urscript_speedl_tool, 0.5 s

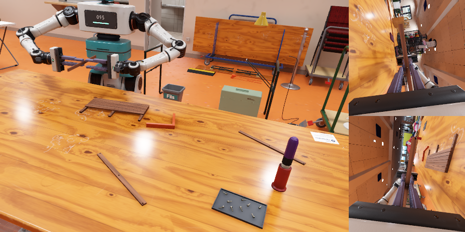R -485 381 1369, 99 1 -16, -1 100 0, 15. L -443 382 1361, -99 0 17, 0 -100 0, 26. Base. Camera 570, 3 44 90, 100 -7 0

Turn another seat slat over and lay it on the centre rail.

speedl(in_tool([0.000, 0.000, 0.000, 0.00, 0.00, 0.00]), a=5) # right
rq_move(254) # right
speedl(in_tool([-0.004, 0.003, 0.034, 0.00, 0.00, 0.00]), a=5) # left
rq_move(203) # left
set_base([0.000, 0.000, 0.000])
